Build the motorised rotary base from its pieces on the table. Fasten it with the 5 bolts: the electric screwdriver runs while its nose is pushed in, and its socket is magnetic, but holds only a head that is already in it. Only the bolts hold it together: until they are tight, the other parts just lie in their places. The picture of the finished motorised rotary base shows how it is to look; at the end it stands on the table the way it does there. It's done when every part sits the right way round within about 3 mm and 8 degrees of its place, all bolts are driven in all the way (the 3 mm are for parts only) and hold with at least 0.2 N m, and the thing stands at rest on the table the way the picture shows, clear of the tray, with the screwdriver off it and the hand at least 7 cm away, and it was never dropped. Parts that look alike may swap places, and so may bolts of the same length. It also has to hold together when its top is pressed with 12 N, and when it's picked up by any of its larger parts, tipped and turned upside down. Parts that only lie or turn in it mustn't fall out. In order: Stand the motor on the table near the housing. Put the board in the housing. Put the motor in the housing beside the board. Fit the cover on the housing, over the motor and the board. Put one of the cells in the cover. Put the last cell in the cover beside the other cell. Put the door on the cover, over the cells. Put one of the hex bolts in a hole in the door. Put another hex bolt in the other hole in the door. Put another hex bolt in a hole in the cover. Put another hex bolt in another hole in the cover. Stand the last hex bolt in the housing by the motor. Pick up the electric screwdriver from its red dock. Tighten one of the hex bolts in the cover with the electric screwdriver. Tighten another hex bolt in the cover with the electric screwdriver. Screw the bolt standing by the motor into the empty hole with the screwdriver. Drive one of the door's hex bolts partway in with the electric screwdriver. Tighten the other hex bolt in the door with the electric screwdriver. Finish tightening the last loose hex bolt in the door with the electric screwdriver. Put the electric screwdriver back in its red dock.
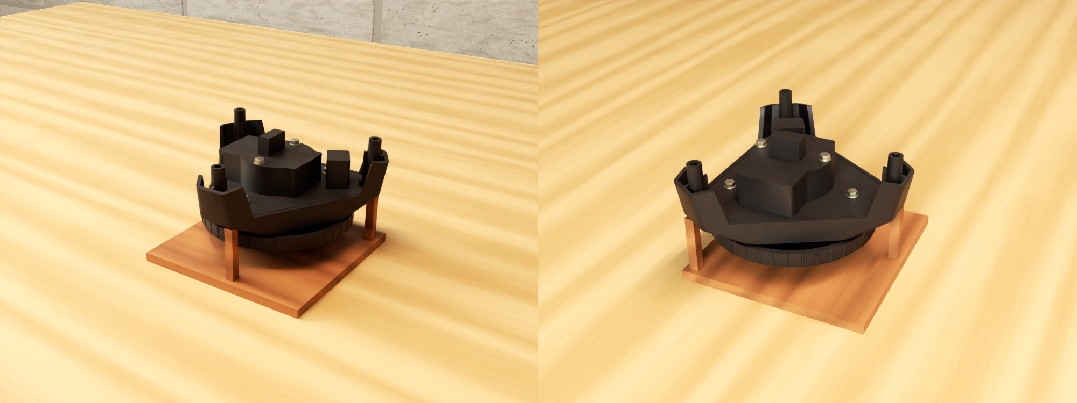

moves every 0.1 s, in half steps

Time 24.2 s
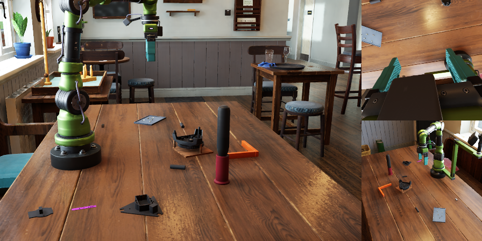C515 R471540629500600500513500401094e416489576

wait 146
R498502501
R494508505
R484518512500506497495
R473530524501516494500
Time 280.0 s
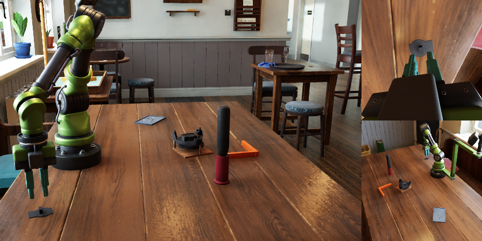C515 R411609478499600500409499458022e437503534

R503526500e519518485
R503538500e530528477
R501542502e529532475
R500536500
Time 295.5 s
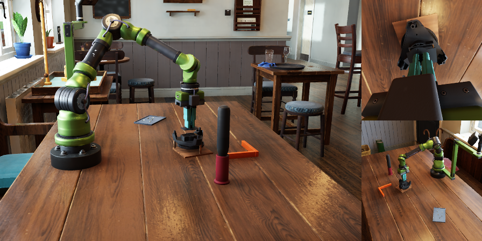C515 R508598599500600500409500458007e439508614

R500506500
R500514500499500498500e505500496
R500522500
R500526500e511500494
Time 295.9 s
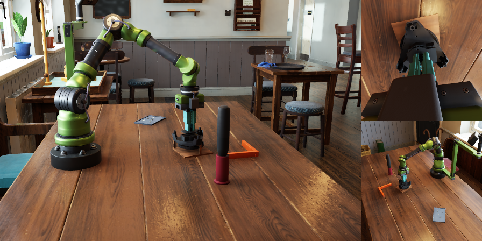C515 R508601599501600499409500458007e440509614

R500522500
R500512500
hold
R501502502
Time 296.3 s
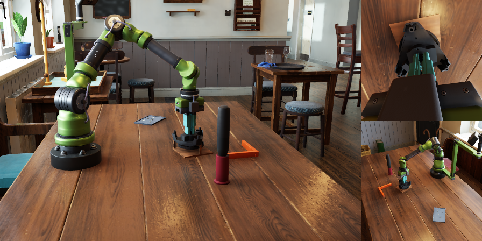C515 R509604599501600499409500458007e442509613

hold
R500500500
hold
hold
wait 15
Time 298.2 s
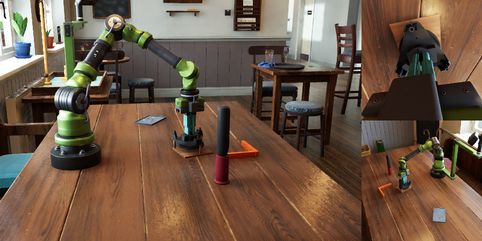C515 R509604599501600499409500458007e442509613

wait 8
R500500500500500500509
hold
hold
hold
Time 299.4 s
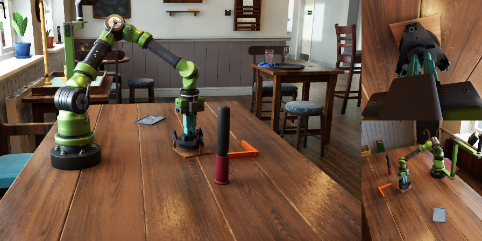C515 R509604599501600499409500458016e442509613

hold
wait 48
R500498500
R500486500
R500478503
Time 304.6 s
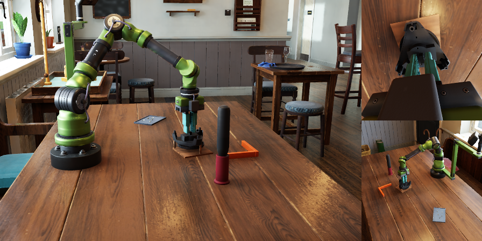C515 R509602599501600499409500458016e441509613

R495480514e489486489
R489486529500498500500e485482484
R479494551500492500500e481480485
R472500572500486500503e477482487
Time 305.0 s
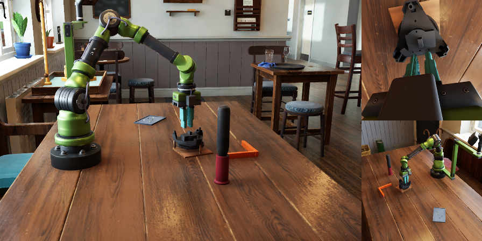C515 R505600608501600499411500454016e438505610

R469500587500482500500e480484487
R466498597500480500500e487488487
R464498598500480500500e491490489
R462500595500482500494e498496494
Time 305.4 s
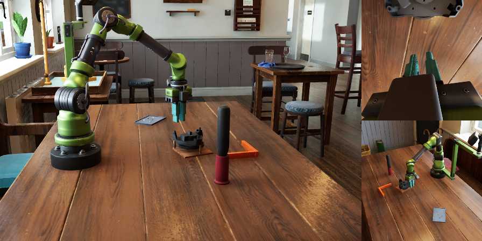C515 R497599629501600499419500441019e434502607

R462500595501482502500e503500498
R461500598501480502500e506506505
R461502598500480500504e507510512
R460502596500480500500
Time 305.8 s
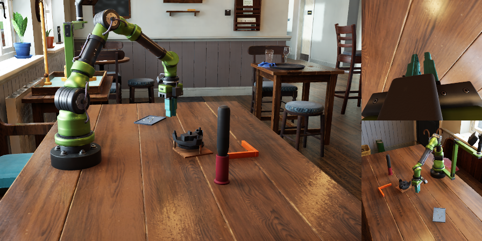C515 R489600650501600499429500430013e435503609

R460500596501480502500e508518524
R461500598501480502500
R464500598500480500500e513528530
R461500600500480500500
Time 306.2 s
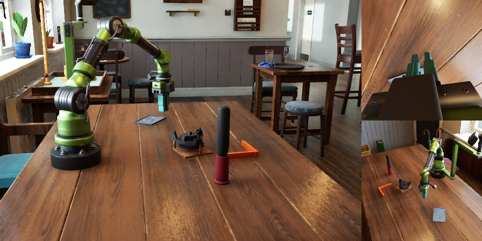C515 R480599672500600499440499420013e437509615

R464500598502482499500e514540537
R461504598502480499500e518546539
R465508595501480502500
R465514592501480502500e511566550
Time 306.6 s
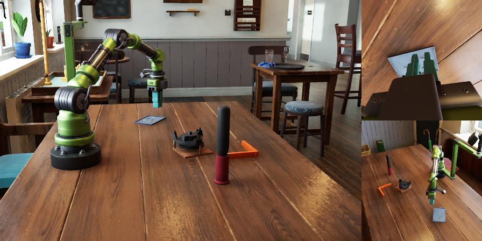C515 R472601693500600499453499412013e440519625

R470524579502486499500
R479530559502492499500e507560535
R487526535
R497518515
